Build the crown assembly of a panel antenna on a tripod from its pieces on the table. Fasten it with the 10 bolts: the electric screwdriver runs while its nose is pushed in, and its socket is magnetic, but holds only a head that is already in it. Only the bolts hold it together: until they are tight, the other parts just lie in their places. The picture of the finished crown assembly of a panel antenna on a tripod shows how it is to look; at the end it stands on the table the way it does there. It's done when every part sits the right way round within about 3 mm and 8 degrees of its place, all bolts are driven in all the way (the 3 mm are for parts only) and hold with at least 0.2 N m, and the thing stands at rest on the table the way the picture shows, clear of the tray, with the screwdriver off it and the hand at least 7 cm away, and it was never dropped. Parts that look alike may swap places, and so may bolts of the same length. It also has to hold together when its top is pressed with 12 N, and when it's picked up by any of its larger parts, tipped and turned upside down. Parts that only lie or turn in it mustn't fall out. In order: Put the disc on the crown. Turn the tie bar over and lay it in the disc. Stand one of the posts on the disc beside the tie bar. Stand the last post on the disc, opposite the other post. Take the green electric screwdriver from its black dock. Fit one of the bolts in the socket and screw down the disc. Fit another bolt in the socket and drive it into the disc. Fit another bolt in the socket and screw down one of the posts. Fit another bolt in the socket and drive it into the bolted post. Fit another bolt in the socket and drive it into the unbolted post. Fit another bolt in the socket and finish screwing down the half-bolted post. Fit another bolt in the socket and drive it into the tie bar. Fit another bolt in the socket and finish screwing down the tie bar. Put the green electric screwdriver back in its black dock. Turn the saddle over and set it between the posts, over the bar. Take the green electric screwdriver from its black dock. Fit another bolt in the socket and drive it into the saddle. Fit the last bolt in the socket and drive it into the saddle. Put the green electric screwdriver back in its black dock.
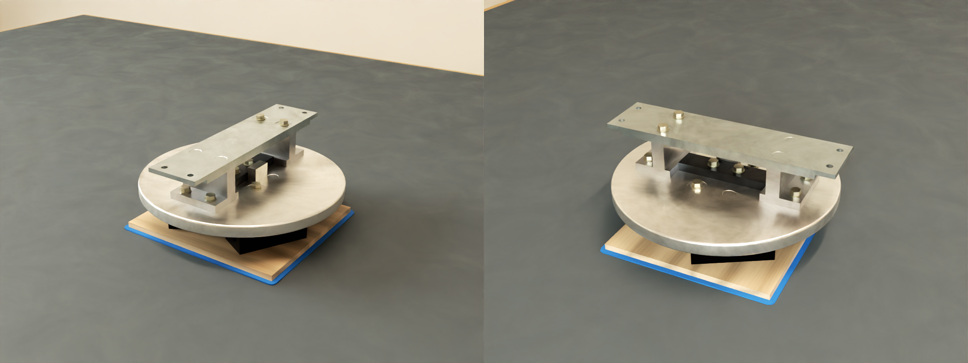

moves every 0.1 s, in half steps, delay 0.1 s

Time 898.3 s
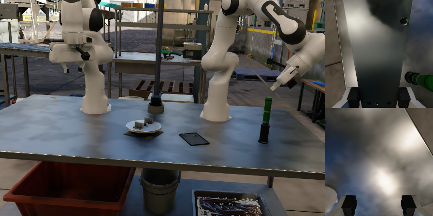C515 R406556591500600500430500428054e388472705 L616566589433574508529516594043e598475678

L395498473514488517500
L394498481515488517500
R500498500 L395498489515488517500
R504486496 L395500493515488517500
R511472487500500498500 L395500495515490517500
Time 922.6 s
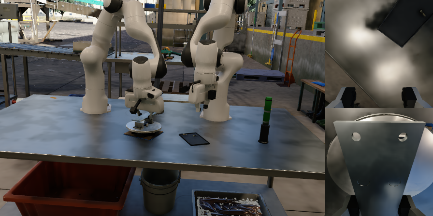C515 R481615623509599514411501546043e445485696 L545591584500600500556500583055e577474677

hold
R500502498
R500502500
R498504500
hold
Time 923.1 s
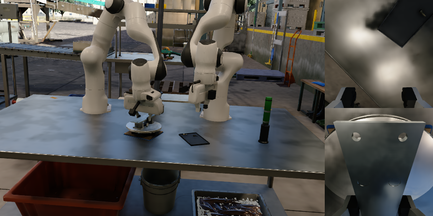C515 R481617624508599514411501546043e447486696 L545591584500600500556500583055e577474677

R500502498
R500502500
R500504500
R500504500
R500502500
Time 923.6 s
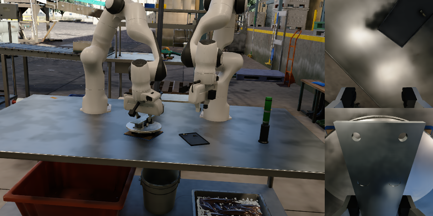C515 R481618624508599514411501546043e448486696 L545591584500600500556500583055e577474677

hold
hold
R500500500
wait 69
R500500500500500500514 L502500500
R500500500500500500508 L512502501506506497500
L528506502516514495504
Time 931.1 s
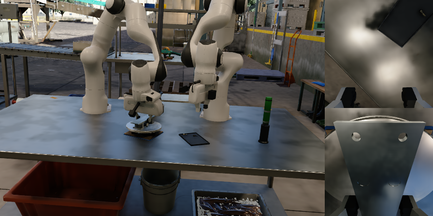C515 R481618624508599514411501546055e448486696 L545591585500600500556500583055e577474677

R500496500 L549510506527524492500
R500488498 L567512510540532493500
R498476496 L582514515550538494500
R494466497 L592516518556544495500
R475456494498500500500 L596518518560544499500e537540422
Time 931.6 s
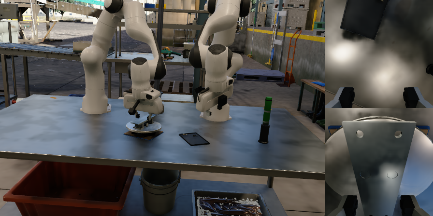C515 R480615624508599514411501546051e446485696 L562594587510595531576472559059e581477669

R451450492496500502500 L598522516564542502500
R425456488496502502500 L600526513565540508503
R411464488496500504500 L599526511567536510500
R402472484496500504500 L600522513567532514500
R404476480494500505500 L596518516570530516500
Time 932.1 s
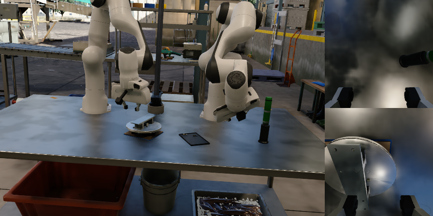C515 R463604621507599511411501546051e429476697 L588600591524565572591460506062e590491648

R400478483494500505500 L598516516570524520497
R398478485494500505500 L598520516572520522500
R400476485494500505500 L594518516566514520500
R402474482494500505500e391502513 L580516515558510519500
R402472484494500505500 L561510511545506514500
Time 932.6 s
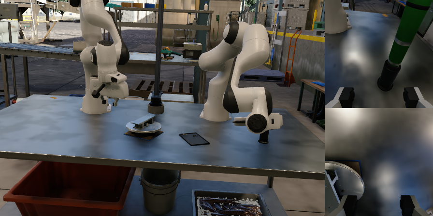C515 R437598617503600506411500546051e400473696 L613604595531521593595487471059e597514631

R399474489494502505500 L541508509533504509500
R409476488494500505500 L520504504518504502500
R421480487494500505500 L508502501
R441486489 L500502500502502500500
R461492495e479504514 L500500500
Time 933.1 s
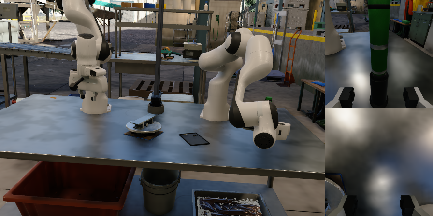C515 R414591613501600501411500546051e381474704 L620605596533504594595499467059e599524627

R480496500
hold
R498498500
hold
hold
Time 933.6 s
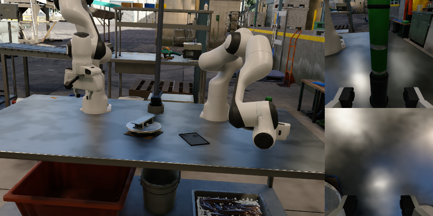C515 R410591613500600501411500546051e378475706 L620605596533503594594500467059e599525626

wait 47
L500500502
L505500516
L511500531500500500497
L520500546500500500507e524466520
L523500556
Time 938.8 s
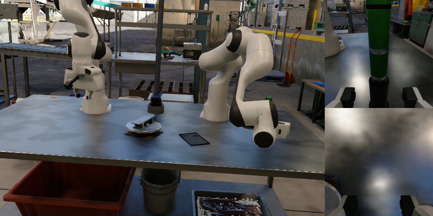C515 R410591613500600501411500546051e378475706 L622605601533503594594500467056e600522628

L521500552
L512500541
L511502531
R500500500 L510502523
L505502514
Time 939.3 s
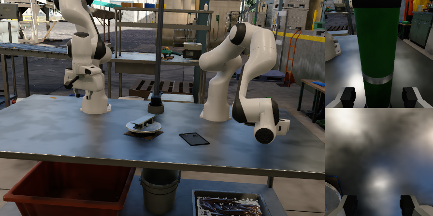C515 R410591613500600501411500546051e378475706 L626605612533503594594500467056e605514633

L503500506
L500500502
hold
L500500500500500500460
L500500500500500500460
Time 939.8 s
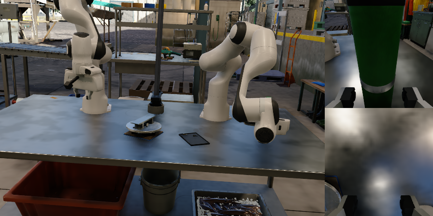C515 R410591613500600501411500546051e378475706 L627606614533503594594500467056e605513633

L500500500500500500460
L500500500500500500460
L500500500500500500469
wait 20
R500500500498500500504
R508494501498496500500 L500494500
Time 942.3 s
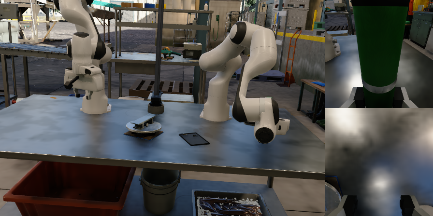C515 R410591613500600501411500546051e378475706 L627606614533503594594500467030e605513633

R520484502500490500500 L500486500
R539470505500482500500 L500476498
R555456507500472500500 L500472498
R567444510500464500500e471510513 L500460498
R575436514500460500500 L500444498
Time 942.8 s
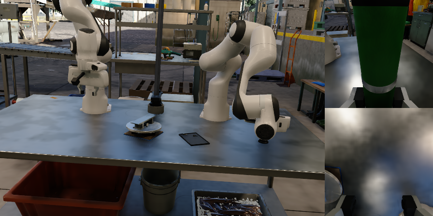C515 R417585614500600500406500534055e375476709 L627602613533503594594500467030e604510635

R579432513502458500500 L500428498
R579432511502458500505 L500422500
R581432509500458500500e493504485 L498428500
R583432511500458500503 L498444500
R585434513502458500500 L482452502494496499500
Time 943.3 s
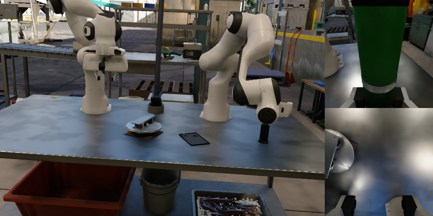C515 R438567617500600500400500497055e371477709 L627584613533504594594500467030e602500641

R586434515502458500500e514496475 L458452504484490497500
R583434513500458500500 L428458502472484496500
R581434511500458498503 L404476504464476497500
R583436511502458500500 L388490508462470497500
R585434509502458500504e542490474 L384500510462466499500
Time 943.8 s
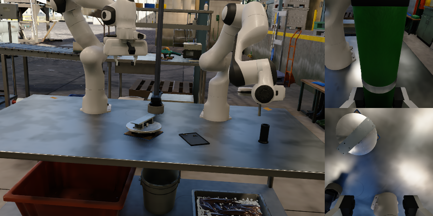C515 R460549621500600500409500458058e375476703 L613574614523520595597492478030e596490651

R585444511500458500500 L385502512466462499500
R577460511500462500500 L385502514468460501500
R557486511500472500500 L383500512470458503500
R526510504 L382500508472456502500
R504518500500498498500 L384500508478456504500
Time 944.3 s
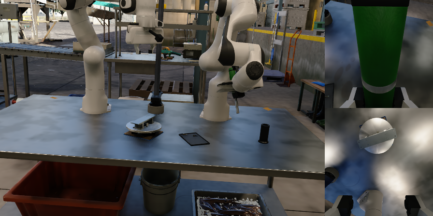C515 R481537624499600500430500429062e387474698 L582574618493548587598489514030e589479665

R498514500 L388500510481454508500
L392500509485452509500
L396498507487452509500
R500500500 L394498505491452513500
L388498504495452514500
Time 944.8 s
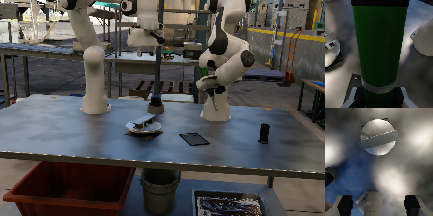C515 R481540623500600500430500428062e388474698 L553575620458559569585498553030e582473680

L386500504499452516500
L386500506502454520500
L388498506504456522500
L390496505506456524500
L390494504510458525500
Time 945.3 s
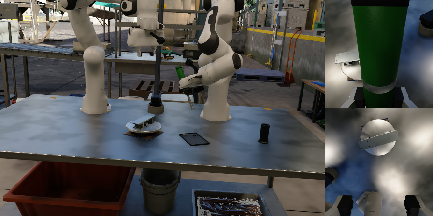C515 R481540623500600500430500428062e388474698 L523574622426550545556509583030e577472689

L390494501513460529500
L388494504515462531500
L388496506517466533500
L394500507519470534500
L406504502517474533500
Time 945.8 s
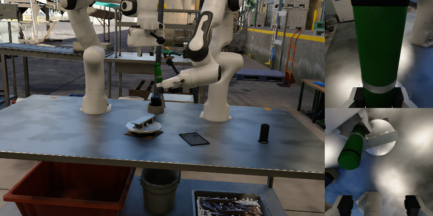C515 R481540624500600500430500428062e388474698 L494573623405524520522508597030e573472687

L432510500514482525500
L460516501509490515500e501516446
L482514502
L494506501
L498502502500500502500
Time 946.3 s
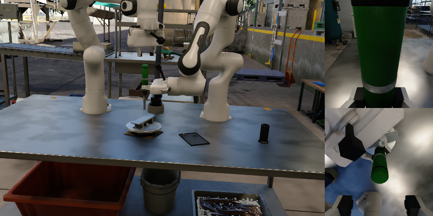C515 R481540623500600500430500428062e388474698 L478575623400504508508500600030e572476674

L500500502
hold
hold
hold
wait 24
R500500500500500500495
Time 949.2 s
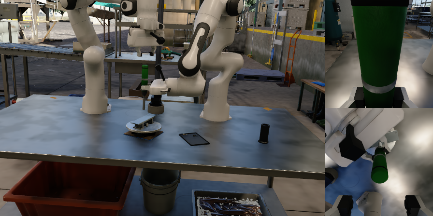C515 R481540623500600500430500428062e388474698 L478576624400503508508500600030e572476673

R500510500
R498524500500500502493e499502494
R498544500
R500560498498500500500
R502562500
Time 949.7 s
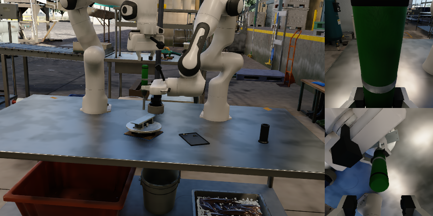C515 R481546623499600500430500428052e388474697 L478576624400503508508500600030e572476673

R502550498
R500536498
R496528500
R496518502
R498510500
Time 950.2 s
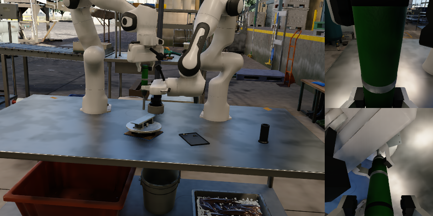C515 R481558623499600500430499428052e392473697 L478576624400503508508500600030e572476673

R500504500
hold
R500500500500500500460
R500500500500500500460
R500500500500500500460
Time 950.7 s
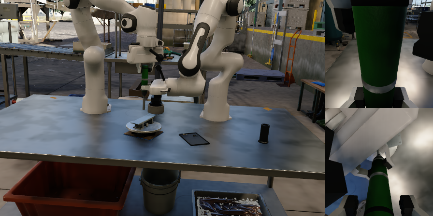C515 R481559623499600500430499428043e392473697 L478576624400503508508500600030e572476673

R500500500500500500465
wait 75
L500500500500500500526
R500494500
R500488500
R498476498 L506500499
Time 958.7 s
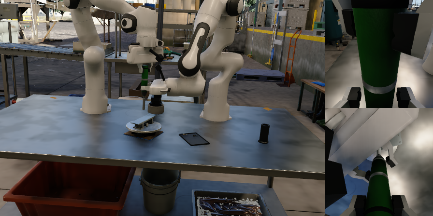C515 R481559623499600500430499428030e392473697 L478576624400503508508500600050e572476673

R492464497500502500500e478504498 L514498501
R471460488500512500500 L526498500
R444466477500526500500 L536498501
R421482465500536500500 L550504498486500497500
R410496460502542500500e459508512 L562510497463502493497
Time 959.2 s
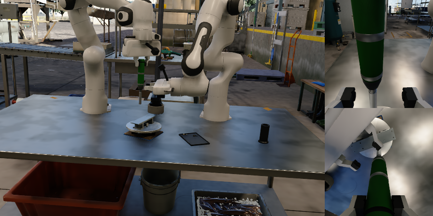C515 R474551621499600499424499435030e386474698 L483575624400503508508500600056e573475676

R408506458502542500500 L560516495443504489507
R408510458500542500500 L546518498433508486505
R410512458500544500500 L532520497426510484500
R408514458500544500500e483504514 L520522500426514482506
R406514460500542500500 L516524501426516482500
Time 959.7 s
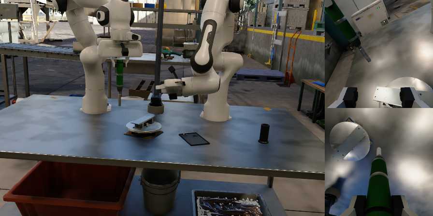C515 R450552610500600500405500470030e378475702 L496579623402517507514549586051e574473683

R406514462500542500500 L516522501426518482500
R406512462500544500500e497500508 L518522502428520484500
R406512458500544502500 L518522502430524484496
R412510459500540500500 L518522502430526482500
R425510466500536500500e508498497 L518522500430530482500
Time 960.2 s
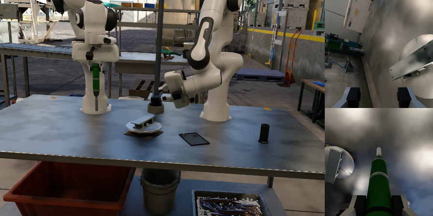C515 R425556599500600501401500510030e376476705 L501585623407536506536588532044e573472687

R442508477498528500500 L518522498432532484500
R461504485498518502500 L518522498434534484496
R477500492500510502500 L518520500436536483500
R490500495 L518520500436540481500
R498500498500502500500 L518522498438542481500
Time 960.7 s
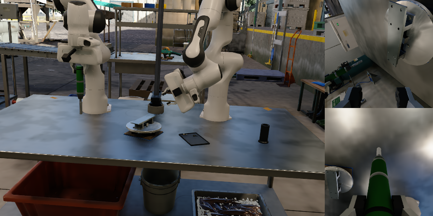C515 R411558594500600501405500532030e378475704 L506591623415553506547580463040e572472690

L518520500440544483497
L518520500442546483500
L518522502442548483500
L516524501444550483500
L518524500446552483496
